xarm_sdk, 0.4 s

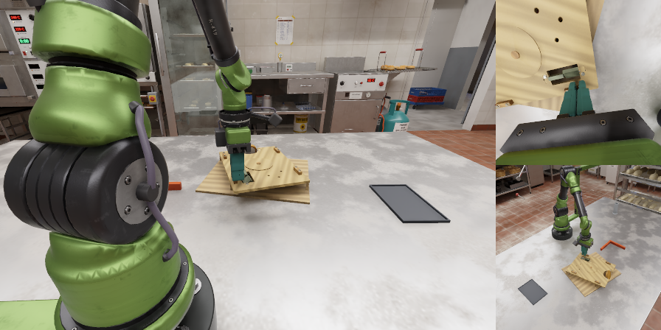R 318 -110 59, 0 0 -100, -99 -17 0, 5. Camera -174 -122 314, 90 -2 -43, -3 -100 -1
arm.set_servo_cartesian([318.5, -110.0, 58.9, -180.0, -0.2, -80.4])
arm.set_gripper_position(50)

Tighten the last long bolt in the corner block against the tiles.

arm.set_servo_cartesian([314.7, -109.3, 58.3, -179.9, -0.1, -116.2])
arm.set_gripper_position(60)
